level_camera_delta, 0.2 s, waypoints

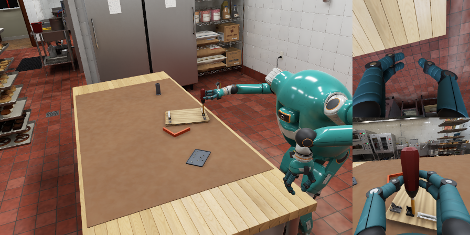R 137 756 1801, -94 5 -32, -32 1 95, 24, tips 0 -21 145, 12 21 146, -12 21 146. L 425 776 849, 0 100 0, 100 0 6, 29, tips 0 24 145, 12 -22 146, -12 -23 146. Base. Camera 1669, -3 45 89, 100 7 0

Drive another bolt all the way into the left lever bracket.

R500497500500500500485t500522490i500484494m500482493 L500500500500500500500t500500500i500499500m500500500
